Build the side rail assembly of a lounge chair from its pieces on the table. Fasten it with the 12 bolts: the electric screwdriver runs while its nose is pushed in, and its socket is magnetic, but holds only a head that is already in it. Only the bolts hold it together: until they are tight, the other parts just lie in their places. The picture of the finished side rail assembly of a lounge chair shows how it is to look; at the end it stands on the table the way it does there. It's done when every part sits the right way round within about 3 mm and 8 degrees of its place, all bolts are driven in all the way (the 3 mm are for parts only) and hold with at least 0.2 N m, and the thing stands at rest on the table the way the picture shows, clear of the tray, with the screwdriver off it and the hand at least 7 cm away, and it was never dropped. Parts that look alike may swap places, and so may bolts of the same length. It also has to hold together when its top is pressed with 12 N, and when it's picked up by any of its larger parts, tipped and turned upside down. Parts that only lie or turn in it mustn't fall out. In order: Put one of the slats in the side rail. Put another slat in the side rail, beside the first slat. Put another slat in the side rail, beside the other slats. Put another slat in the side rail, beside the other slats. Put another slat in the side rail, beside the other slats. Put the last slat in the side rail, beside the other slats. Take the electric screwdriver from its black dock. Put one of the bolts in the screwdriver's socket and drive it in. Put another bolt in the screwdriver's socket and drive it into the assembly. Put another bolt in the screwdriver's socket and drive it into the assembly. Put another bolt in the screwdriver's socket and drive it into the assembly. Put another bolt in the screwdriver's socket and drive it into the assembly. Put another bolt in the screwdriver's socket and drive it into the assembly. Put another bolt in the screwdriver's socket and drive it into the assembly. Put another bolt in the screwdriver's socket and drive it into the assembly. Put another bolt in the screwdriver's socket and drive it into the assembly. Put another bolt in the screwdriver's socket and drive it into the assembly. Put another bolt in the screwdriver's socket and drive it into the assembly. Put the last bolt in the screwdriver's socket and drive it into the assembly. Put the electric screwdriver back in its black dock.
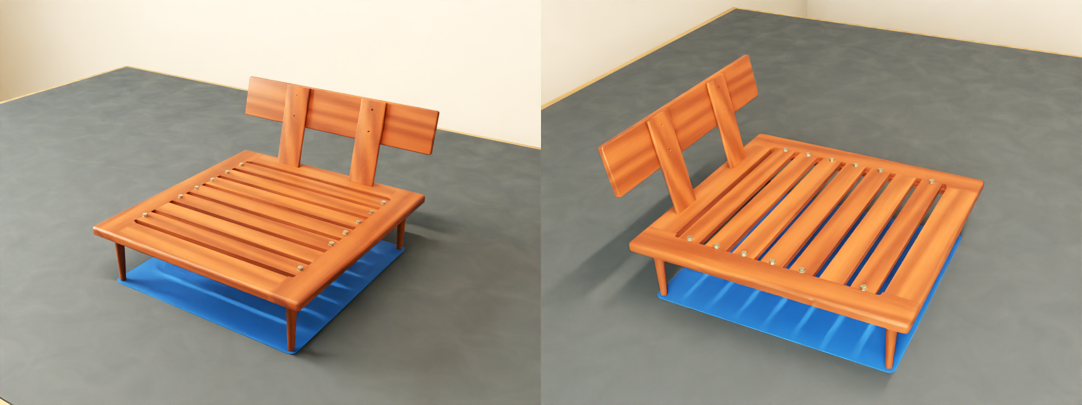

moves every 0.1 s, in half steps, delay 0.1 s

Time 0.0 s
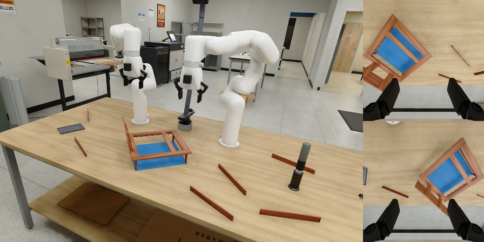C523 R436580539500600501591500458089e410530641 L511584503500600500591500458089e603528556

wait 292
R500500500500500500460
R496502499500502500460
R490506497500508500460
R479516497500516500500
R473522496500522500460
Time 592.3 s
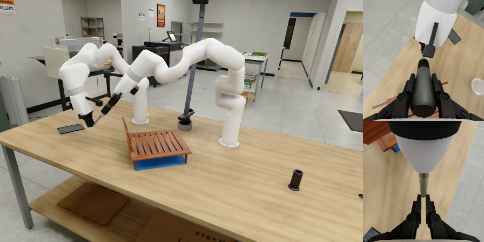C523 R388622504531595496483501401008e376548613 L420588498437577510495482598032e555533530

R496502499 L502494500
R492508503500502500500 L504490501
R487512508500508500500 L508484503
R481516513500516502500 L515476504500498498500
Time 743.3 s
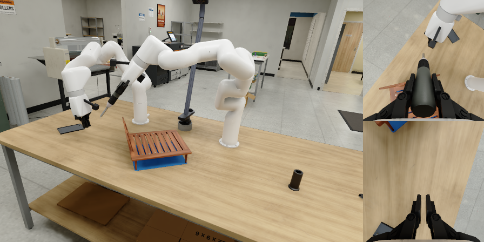C523 R375630519520598495470501405012e380544624 L429574504441581506488484598032e568535517

R447528590509524519500 L555478551499484476500
R447524590509524519500 L562490554501480474500
R445520588511524519500 L566500558503480473500
R443524588511524519500 L568506557502480471500
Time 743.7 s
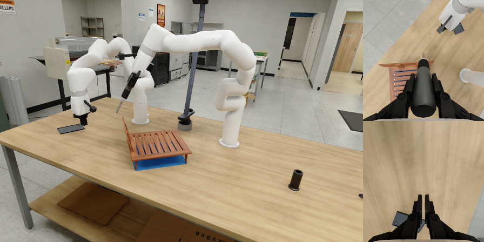C523 R364636538505600498453500412005e390537634 L441568514455589499474488596032e573529530

R442528593513524519500 L570510557502478469500
R444528596512524517500 L568514556504480471500
R450524591512524517500 L565522548504480473500
R452522591514524516500 L560532542505482475500
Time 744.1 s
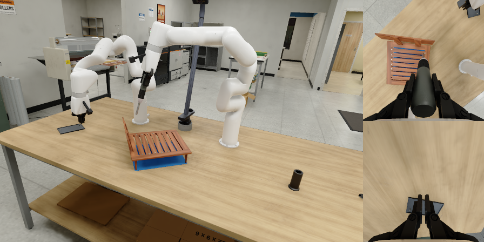C523 R351641557492599507438500422005e399533638 L455571527475597495458494590032e576527535

R455520587514524516500 L552544541505484477500
R453522589516524514500e520490483 L544554530506486481500
R456526580516522512500 L535558522506490485500
R457526568513518510500 L526558515505492489500
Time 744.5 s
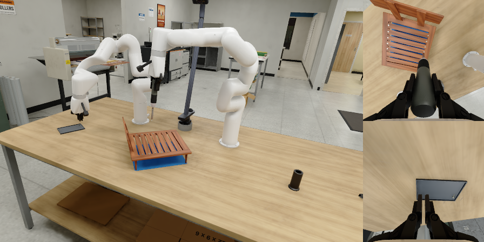C523 R341646577484597520424501434005e405530636 L466580536492600497446499584032e577527535

R461528554509514509500 L517554510503494494500
R469530540507512507500 L511548505501496496500
R481528523505506505500 L506534501
R487524512503502504500 L503524504500500498500
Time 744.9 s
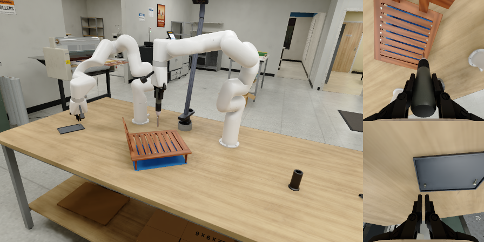C523 R333653590481594530417501444005e401531633 L471592538498600499442500582032e578527533

R493522505502502502500 L501514504
R498516500 L500508502
R500508498 L498502500
R500504500 L498500500
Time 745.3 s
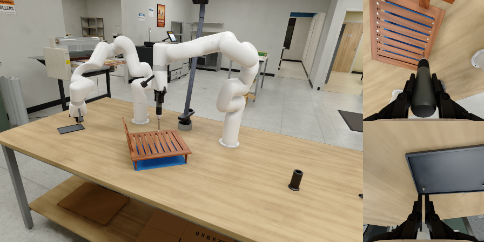C523 R331657591480593532416500446005e396534635 L471596539499600499442500582032e578527533

hold
hold
hold
hold
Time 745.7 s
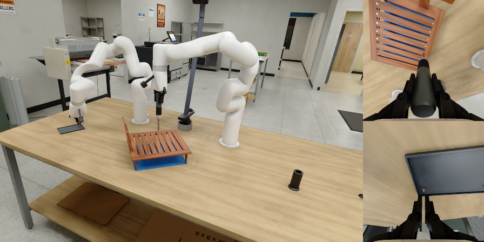C523 R331658591480593531416500446005e396534635 L471597539499600499442500582032e578527533

hold
hold
hold
hold
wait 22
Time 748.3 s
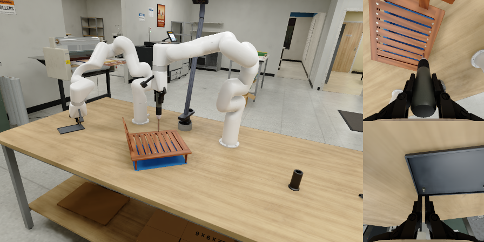C523 R331658591480593531416500446005e396534635 L471597539499600499442500582032e578527533

hold
hold
hold
hold
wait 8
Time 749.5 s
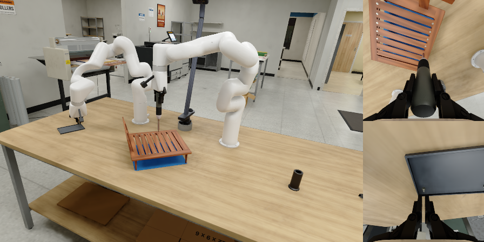C523 R331658591480593531416500446005e396534635 L471597539499600499442500582032e578527533

hold
hold
hold
hold
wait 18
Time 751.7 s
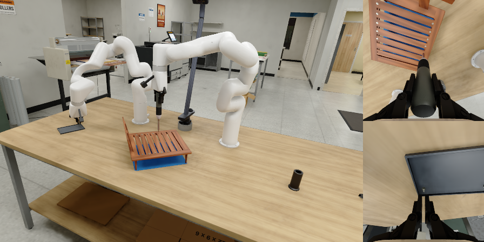C523 R331658591480593531416500446005e396534635 L471597539499600499442500582032e578527533

hold
hold
hold
hold
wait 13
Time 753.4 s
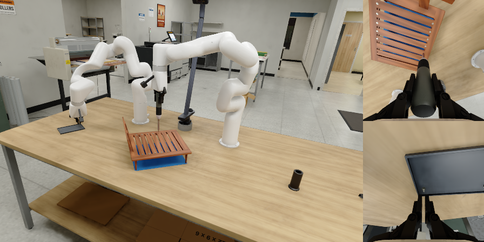C523 R331658591480593531416500446005e396534635 L471597539499600499442500582032e578527533

hold
hold
hold
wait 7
R500502500500498500500
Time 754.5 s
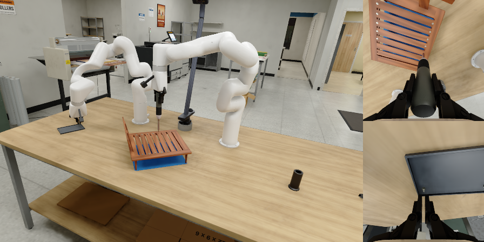C523 R331658591480593531416500446005e396534635 L471597539499600499442500582032e578527533

R500504500 L500500500
R500506500500498500500 L500502502
R500506500500498500500 L502506502
L502506500
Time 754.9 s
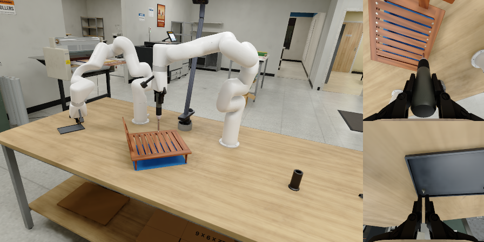C523 R331659591479593531417500444005e395535635 L471597539499600499442500582032e578527533

R500504502 L502504500
R500504500 L500502500
R500504498 L500502500
R499502494 L500502500
